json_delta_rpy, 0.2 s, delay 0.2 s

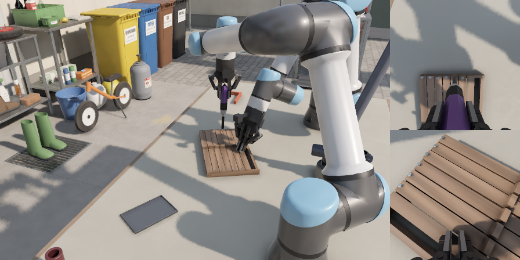R 323 -17 813, 22 38 -90, 87 -50 0, 9. L 445 -165 953, 2 -1 -100, -90 -44 -1, 28. Camera 72 1046 1454, 34 -82 -47, -93 -38 -2

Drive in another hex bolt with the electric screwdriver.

{"right": {"grip": 0.11}, "left": {"position": {"x": 0.0, "y": 0.0, "z": -1.0}, "grip": 0.21}}
